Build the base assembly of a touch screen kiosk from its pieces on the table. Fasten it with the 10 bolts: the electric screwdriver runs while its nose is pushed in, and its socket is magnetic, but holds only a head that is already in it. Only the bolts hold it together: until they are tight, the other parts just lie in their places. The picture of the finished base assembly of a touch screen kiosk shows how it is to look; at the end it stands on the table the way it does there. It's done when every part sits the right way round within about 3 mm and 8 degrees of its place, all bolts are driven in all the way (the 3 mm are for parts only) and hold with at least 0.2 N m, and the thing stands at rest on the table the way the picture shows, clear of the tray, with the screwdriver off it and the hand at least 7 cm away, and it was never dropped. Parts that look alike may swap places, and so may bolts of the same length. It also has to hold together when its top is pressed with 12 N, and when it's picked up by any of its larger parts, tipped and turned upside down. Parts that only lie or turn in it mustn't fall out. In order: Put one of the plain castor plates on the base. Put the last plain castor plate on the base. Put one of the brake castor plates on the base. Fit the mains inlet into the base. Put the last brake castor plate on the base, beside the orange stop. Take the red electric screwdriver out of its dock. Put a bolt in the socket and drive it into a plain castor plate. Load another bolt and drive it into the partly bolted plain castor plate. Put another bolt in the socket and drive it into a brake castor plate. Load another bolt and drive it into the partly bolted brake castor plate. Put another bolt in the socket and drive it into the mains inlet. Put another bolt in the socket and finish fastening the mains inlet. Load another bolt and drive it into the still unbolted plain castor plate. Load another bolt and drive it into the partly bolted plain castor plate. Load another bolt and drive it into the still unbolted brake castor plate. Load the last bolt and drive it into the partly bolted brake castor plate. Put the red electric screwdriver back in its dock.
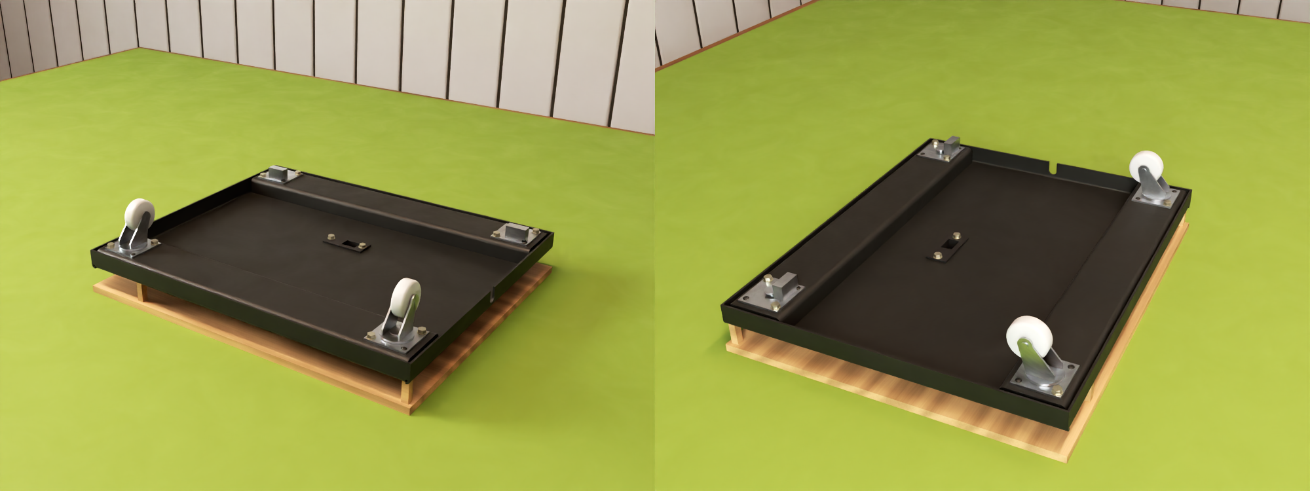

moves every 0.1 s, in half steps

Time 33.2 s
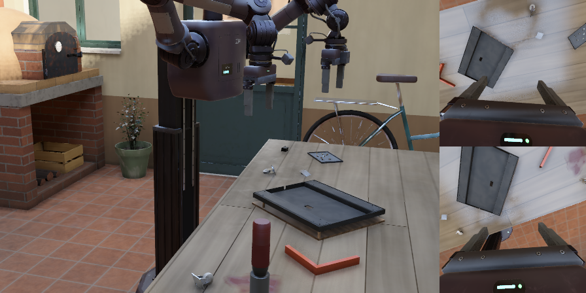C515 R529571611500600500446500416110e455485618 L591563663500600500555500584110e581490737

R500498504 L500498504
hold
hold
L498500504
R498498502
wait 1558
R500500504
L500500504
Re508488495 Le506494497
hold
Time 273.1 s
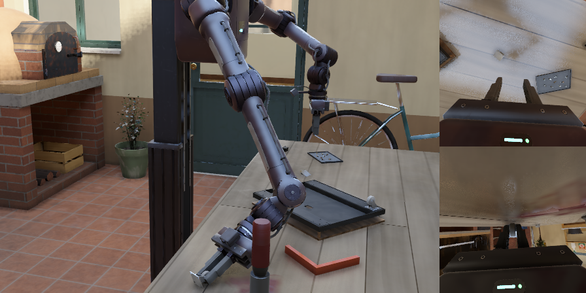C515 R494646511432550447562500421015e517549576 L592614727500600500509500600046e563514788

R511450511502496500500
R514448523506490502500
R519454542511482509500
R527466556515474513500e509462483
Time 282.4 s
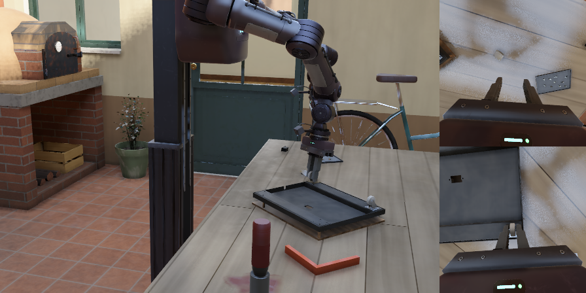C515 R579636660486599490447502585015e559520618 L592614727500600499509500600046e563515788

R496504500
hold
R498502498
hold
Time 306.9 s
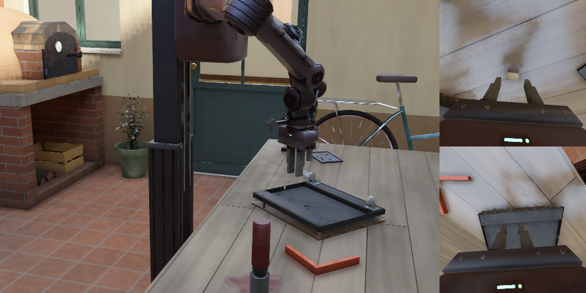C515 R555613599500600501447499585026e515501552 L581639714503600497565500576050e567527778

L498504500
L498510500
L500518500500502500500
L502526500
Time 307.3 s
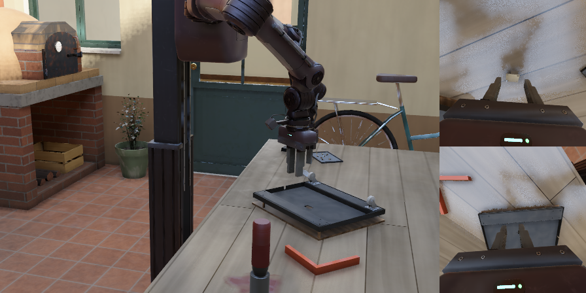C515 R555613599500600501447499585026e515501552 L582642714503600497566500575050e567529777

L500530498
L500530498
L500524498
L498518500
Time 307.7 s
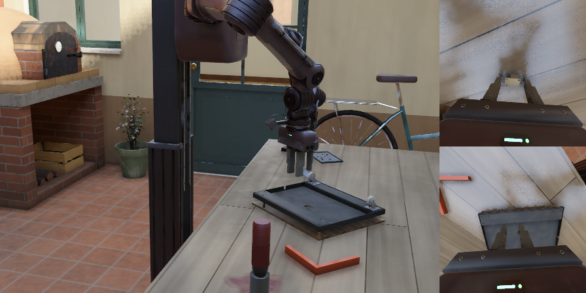C515 R555613599500600501447499585026e515501552 L582649714503600497566500575050e567532775

L498512498
hold
L498502502
L498500502500500500460
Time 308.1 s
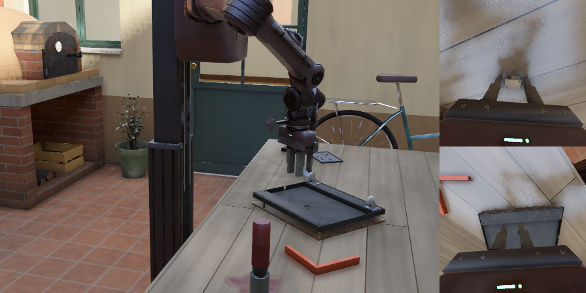C515 R555613599500600501447499585026e515501552 L582650714503600497566500575050e567533774

L498498502500500500460
L500498500500500500460
L500498500500500500460
L498498500500500500467
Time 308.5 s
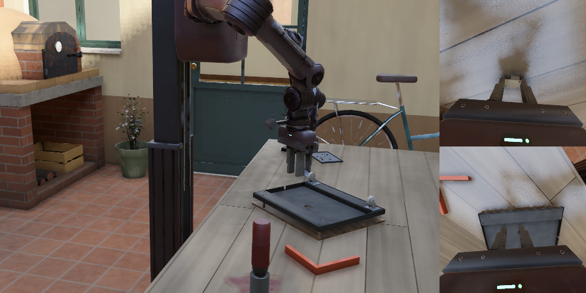C515 R555613599500600501447499585026e515501552 L582650714503600497566501575033e567533774

hold
hold
hold
hold
hold
hold
L500500500
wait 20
R498498500500500500497 L498496502
L498490502
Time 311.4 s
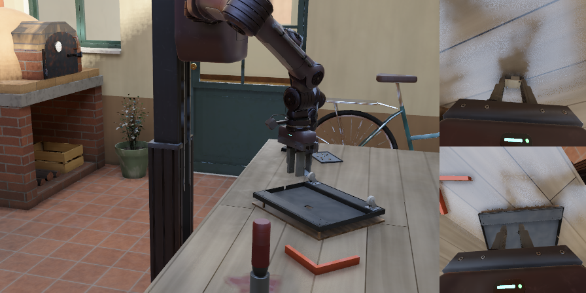C515 R555613599500600501447499585026e515501552 L582650714502600497566501575033e567533774

R499498506502500496507 L498478502
R501498514509502493500 L498460500
R504498528519506488500 L497446492496498504500
R508496545530510480500 L494440479489492513500
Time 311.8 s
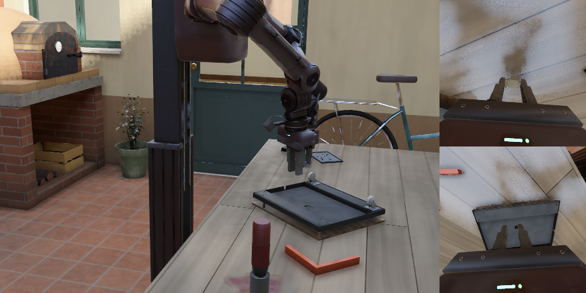C515 R556613603507599511449494586023e511502551 L582640712500600494565504576033e567529777

R513490557541512471500 L493442459482484523500
R517486566547512466500 L493448439473478532500e515490493
R518484572551514464500 L492452423467474539500
R518480572553516464500 L493456417462472545500
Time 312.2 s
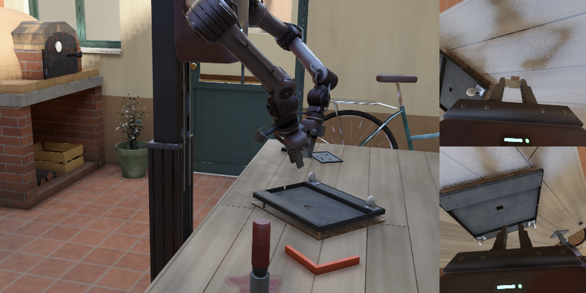C515 R560610618532585542454475585023e495505548 L580629698478593472546535581033e569527777

R518476570553516462500 L495456415460470547500
R518476568554514460500 L497456415460468547500
R517476566553514462500 L497454415460468547500
R515474563551516462500 L499454418460470545500
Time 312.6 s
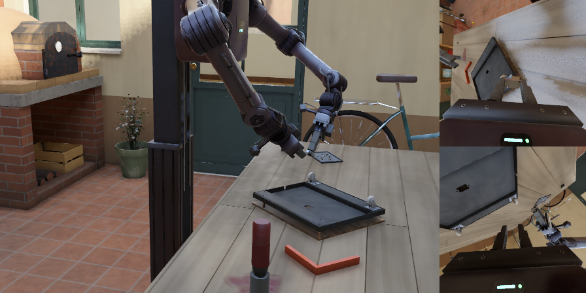C515 R564605633557551564454455577023e491512548 L580619679459568439508569572033e569532773

R515474561549514464500 L501452420460470545500
R517480558543512469500 L503450420460468545500
R522488552532510477500 L502454426462470543500
R522494544519506486500 L502458432465472539500
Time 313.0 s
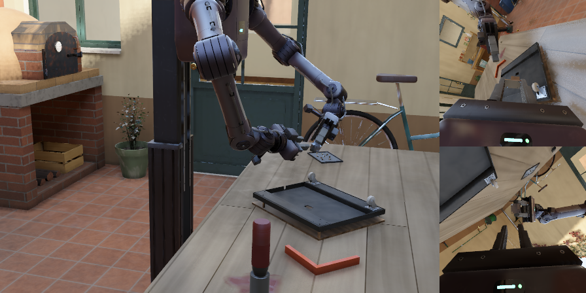C515 R569602644570519569450444566023e498528554 L581609662459533415468582547033e565541768

R521498534511502493500 L503466444471478532500
R514500523 L503478462480484522500e487526483
R507500513 L502488478489490513500
R502500504 L499494492496496506500
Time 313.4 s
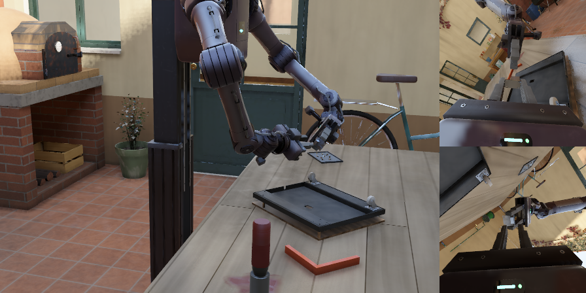C515 R572602648570516569449443565023e501533557 L582605654464515408452581532033e562547765

hold
L498498500
hold
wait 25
R500498502
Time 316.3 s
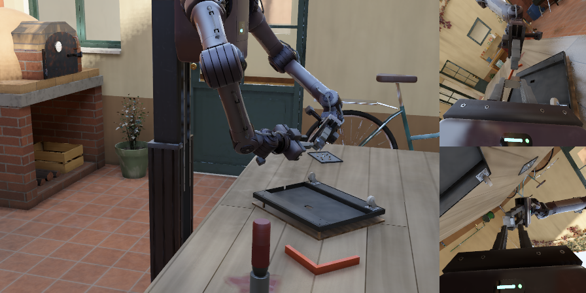C515 R572602648570516569449443565023e501533557 L582605654464515408452581532033e561548765

R504500504
R509500507
R515502513502502498500
R520504520
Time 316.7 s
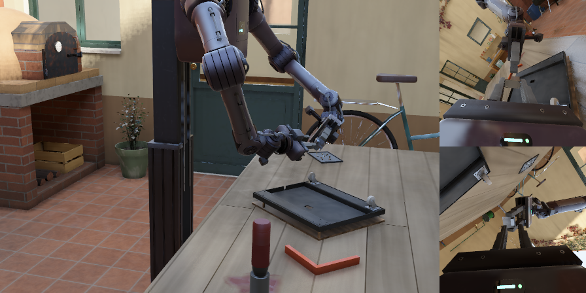C515 R575603650571515569449443565023e503535559 L582605654464515408452581532033e561548765

R522504524
R522506524
R518504520500500498500
R513502515
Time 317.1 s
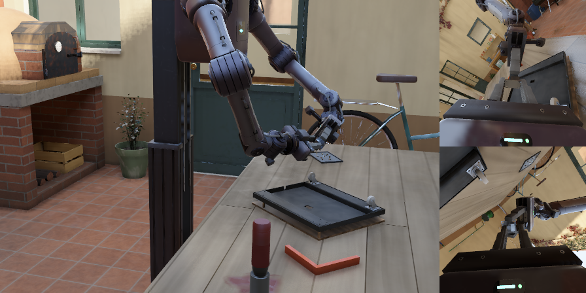C515 R580604655571514569448444564023e506538562 L582605654464515408452581532033e561548765

R505502510
R501500506
hold
R500498500
R500500500500500500477
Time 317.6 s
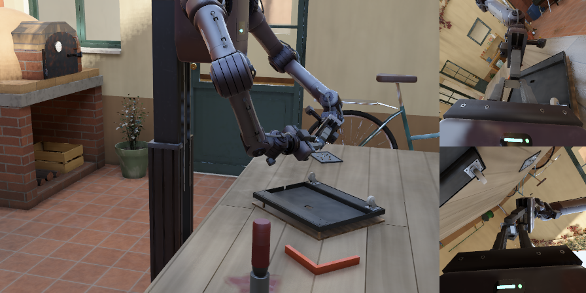C515 R581604656571514569449443565023e507539563 L582605654464515408452582532033e561548765

hold
hold
hold
hold
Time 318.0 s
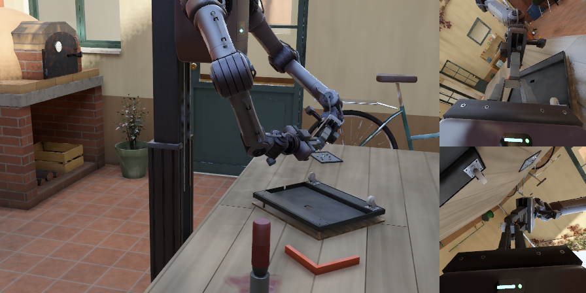C515 R581604656571514569449443564007e507539563 L582605654464515408452581532033e562548765

hold
R498498500
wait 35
L498498502500500500515
L498498502500500500513
hold
R498500500
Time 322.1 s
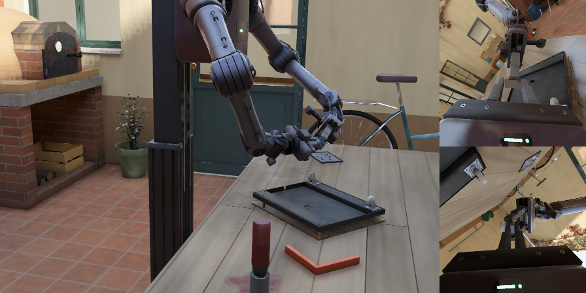C515 R581604656571514569449443565007e507539563 L582605654465515408452581532044e561548765

hold
hold
L498498502
R498498502 L499498508
R498496502 L503496516
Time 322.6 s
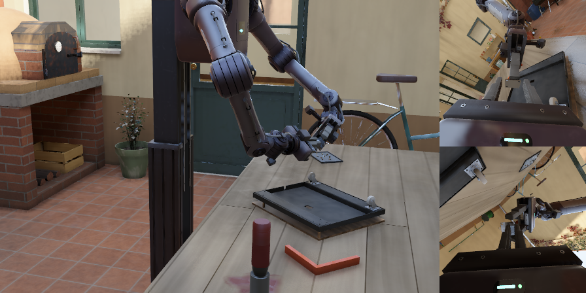C515 R581604656571514569449443565007e507539563 L582605656464515408451581532046e561547765

L508494527
R496498500 L509494541500502498496
R494498499500502502500 L507498555504504494500
R490502497499506508500 L504504567509506491500
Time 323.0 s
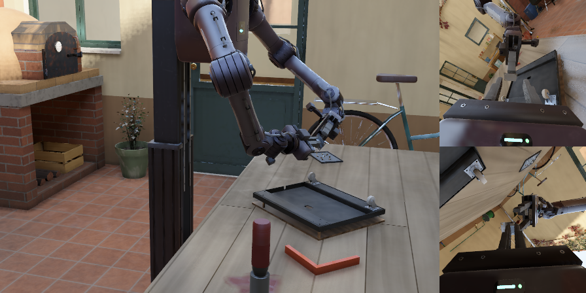C515 R580604656572515568450443565007e507539563 L584604666463518409454582535042e562544770

R483510493497510518500 L497514578513510487507
R475518486494518528500 L491522588517512485500
R465526481493526540500 L490526592522514482500
R456532478492532549500e483486487 L488530595524516480500
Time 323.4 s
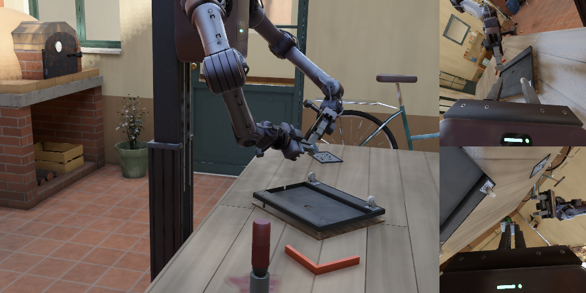C515 R574609653575536555477437574007e503537560 L583609685459536416469581550042e562535778

R450532476490534553500 L488530595524516480500
R446534473489536555500 L490528595522516482500
R444534473489536555500 L488526595522516482500e502460522
R444534473489536555500 L486526595524516480500
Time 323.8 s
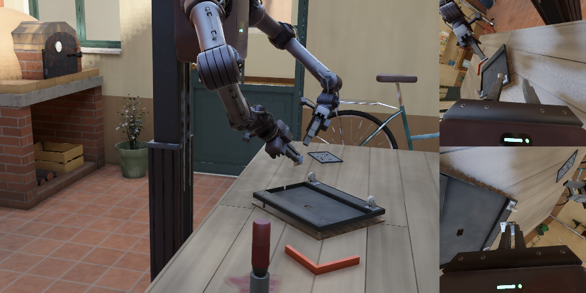C515 R563616647564570532524443578007e500534558 L581616707456555429487574566042e562526784

R444534475489534555500 L486524591522516480500
R446532475490532551500 L487524585520514482500
R454524478490528543500 L490520573517512485500
R457520480493524538500 L493518564517510487500
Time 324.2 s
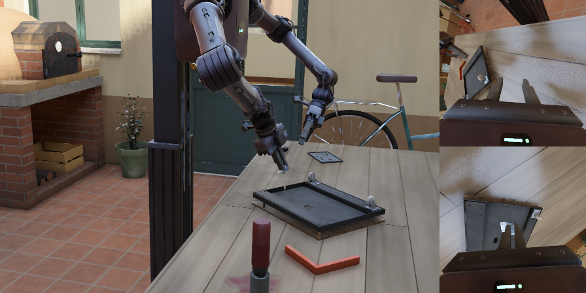C515 R552623642540590513559463572007e500535558 L579621725458570442503565576042e559520789

R459518483493524538500 L493516564517510487500
R459522481493524538500 L492516568515512487500
R457524480493524538500e529544541 L494518572515512485500
R457528480493524538500e545534540 L493520578519512484500
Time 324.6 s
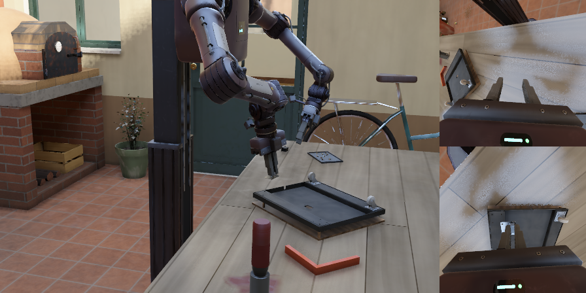C515 R543627639516599504578485561007e502543564 L578625740462581455517554583042e556516792

R463532483493522534500 L491520586522514482500
R471538488494516526500 L492522592522516480500
R482538495497508516500 L490524594522516480500
R492532497 L492524594524514480500
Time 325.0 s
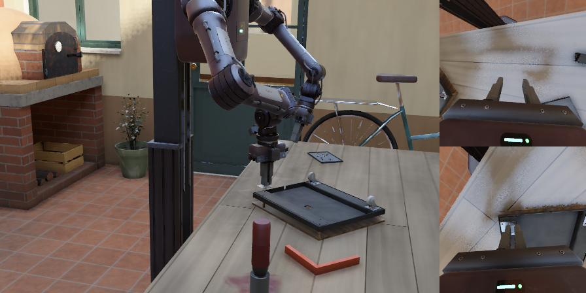C515 R539635636500600499585500553007e507548570 L576631761470592474533536587042e551511796

R496522500 L492524596524514480500
R496514500 L494522598524516480500
L496518600524516480500
L498516594522514480500
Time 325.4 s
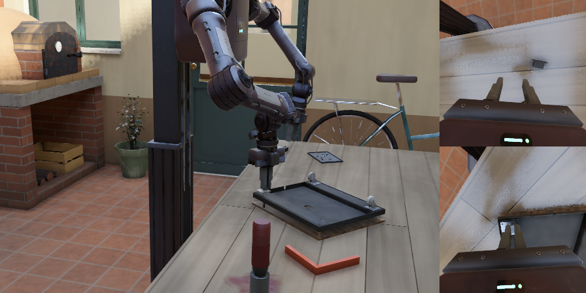C515 R539638637500600499585500553007e507548571 L576636783483598493547514587042e546507799

L497514584520512482500
L496512568515510485500
L494508546511508491500
L496504526506504495500
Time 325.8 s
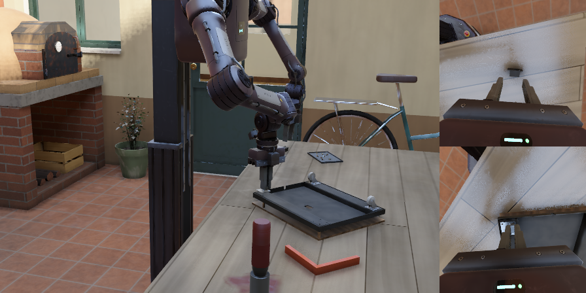C515 R539638637500600499585500553007e507548570 L575639796492600504554501584042e544504801

L497500510504502496500
L498498502
L498498498500500500500
hold
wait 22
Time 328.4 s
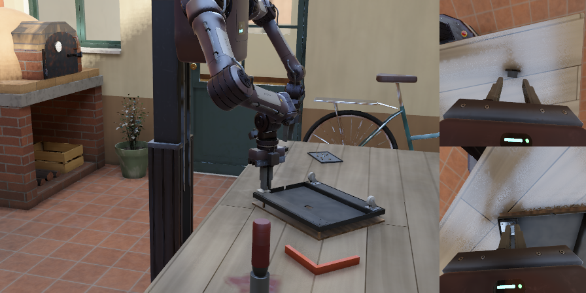C515 R539638637500600499585500553007e507548570 L575639797493600505554500584042e543504801

R498500498500502500500
R500502498
R500504498
R500504498
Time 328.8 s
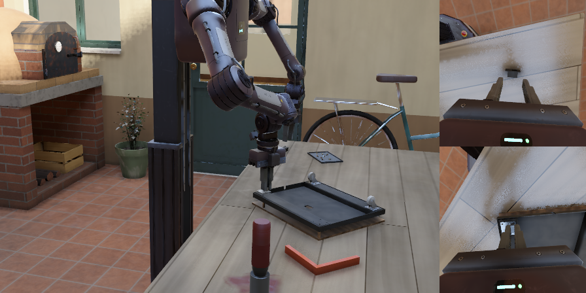C515 R539639636500600499585500553007e507548571 L575639797493600505554500584042e543504801

hold
hold
hold
R498498498
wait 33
R498502500
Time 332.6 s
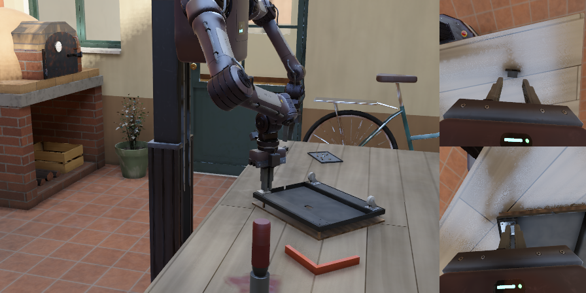C515 R539639636500600499585500553007e507548571 L575639797493600505554500584042e543504801

R498504498
R496506498
R496506498
R496504498
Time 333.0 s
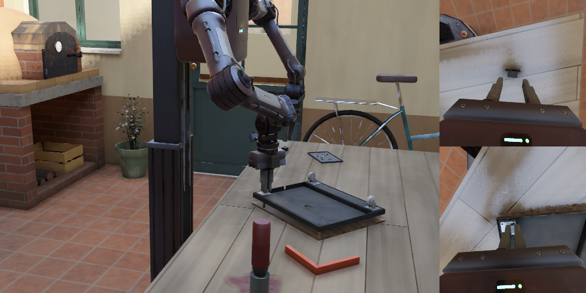C515 R539640636500600499585500553007e507548571 L575639797493600505554500584042e543504801

R498502498500500502500
hold
hold
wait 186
R498500498500500500514
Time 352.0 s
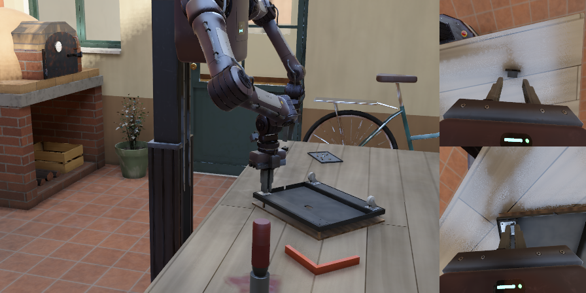C515 R539640636499600499585501553007e507549571 L575639797493600505554500584042e543504801

R498500498500500500511
hold
hold
hold
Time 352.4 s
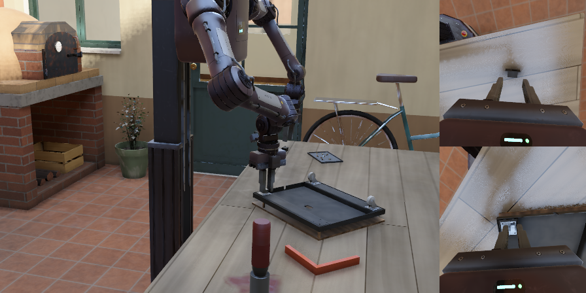C515 R539640636499600499585501553018e507549571 L575639797493600505554500584042e543504801

R498496500 L496502500
R498492500 L496508500
R498480500 L496516500
R498468500 L496522500
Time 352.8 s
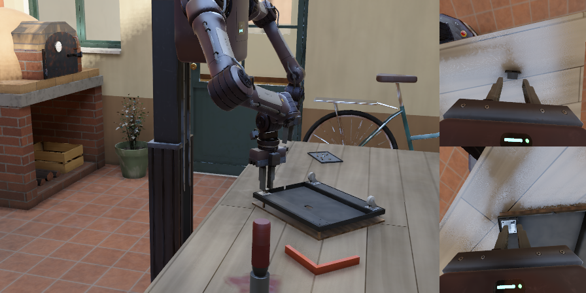C515 R539637636499600499585501553018e507548571 L575641797493600505554500584042e544506800

R500460502 L494528499
R500456502e516488495 L494532499
R498460500e523482494 L496530498498500498500
R498468498500500500500 L498522498
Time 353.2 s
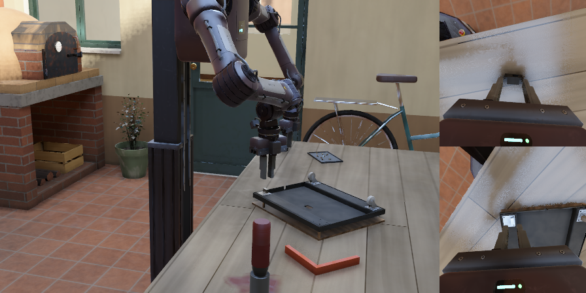C515 R539628636500600499585501553018e510546570 L574648797493600504554500584042e546510798

R496480498e514490495 L498514500
L498506500
L498502500
hold
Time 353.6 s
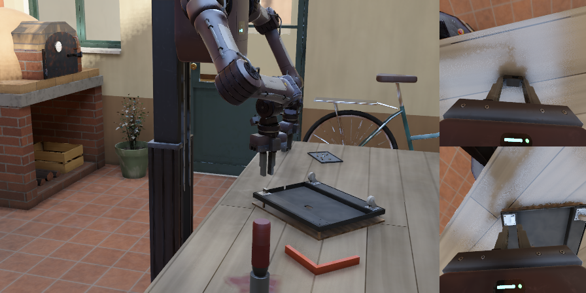C515 R539626636499600499585501553018e512544569 L574650797493600504554500584042e547512798

hold
L498498500500500500460
L498498498500500500460
L498498498500500500460
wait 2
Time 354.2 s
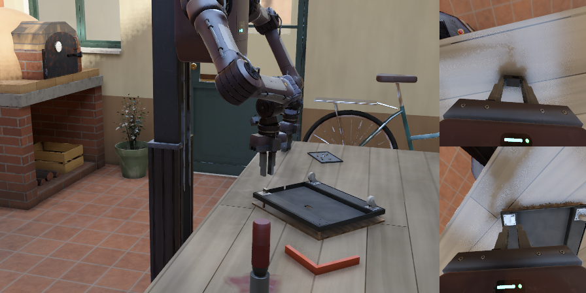C515 R539626636499600499585501553018e512544569 L574650797493600504554500584029e547512798

L498498500500500500471
hold
hold
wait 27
R498498498500500500513 L498496498
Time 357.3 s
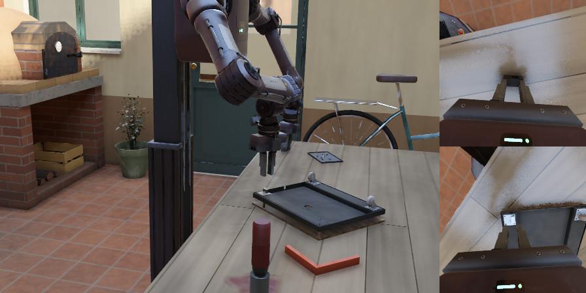C515 R539626636499600499585501553018e512544569 L574650797493600504554500584026e547513798

L498490498
R498500500 L498478500
R498500500 L498464500
L499454492500498500500
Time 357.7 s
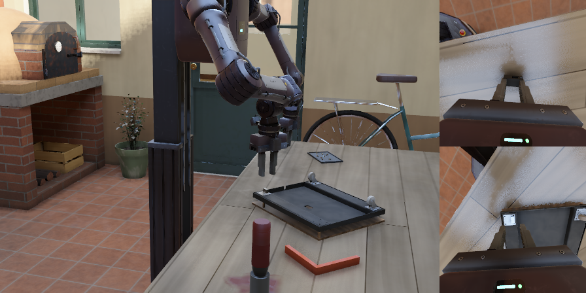C515 R539626636499600499585501553031e512544569 L575645797493600504554500584026e546509799

L498448476498496502500
L498448458496490504500
L501456438492484505500
L503468422489480507500
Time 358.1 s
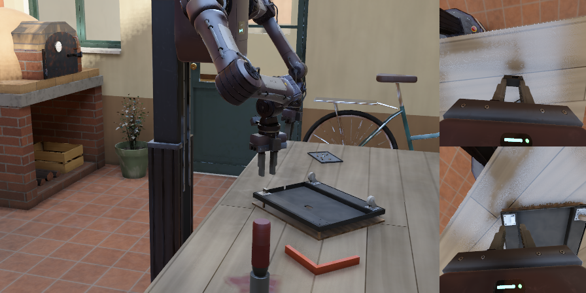C515 R539626636499600499585501553031e512544569 L575634786490600499546506589026e543503801

L502476410489478509500
L500478404487478509500
L500478402487476509500
L500478402487476509500
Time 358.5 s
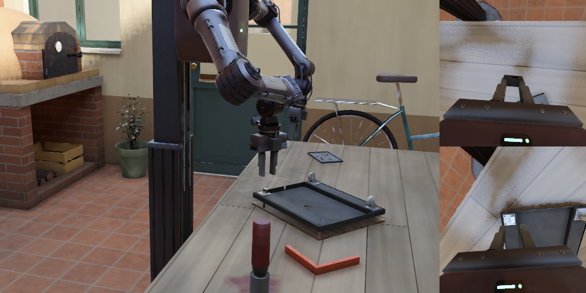C515 R539626636499600499585501553031e512544569 L576630765485598487528517594026e545504800

L501478398487476509500
L501476398487476509500e523514488
L500478402487476509500
L502478402487476509500
